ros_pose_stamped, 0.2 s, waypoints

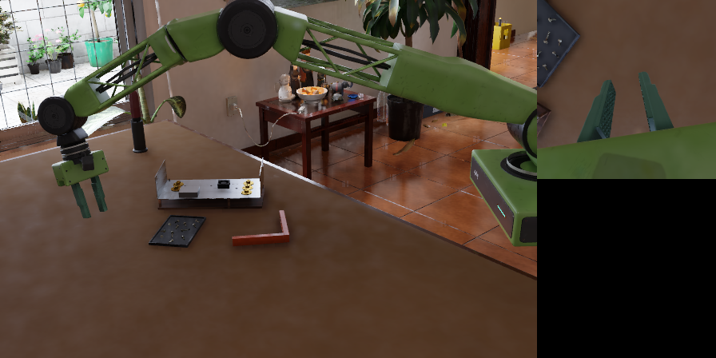R 1083 59 81, -21 18 -96, 65 76 0, 34. Base. Camera 608 1386 725, 5 -92 -39, -100 -4 -4
pose: {position: {x: 1.0829, y: 0.0586, z: 0.0809}, orientation: {x: -0.344, y: -0.928, z: -0.050, w: 0.134}}
gripper: {position: 0.0338}
base: {forward: 0.0000, left: 0.0000, turn_left: 0.000}

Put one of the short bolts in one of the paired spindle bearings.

pose: {position: {x: 1.0723, y: 0.0570, z: 0.0811}, orientation: {x: -0.273, y: -0.946, z: -0.047, w: 0.166}}
